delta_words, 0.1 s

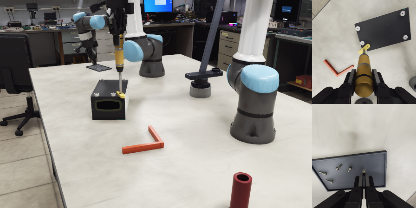R -387 428 1829, 21 97 13, -59 1 81, 2. L -130 163 1044, 0 100 0, 25 0 97, 30. Camera 471, 0 36 93, 100 -1 0

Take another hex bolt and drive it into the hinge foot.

R right 5 up 17 near 25 tipnear 3 ccw 3 close 2 L down 5 tipaway 0 close 29
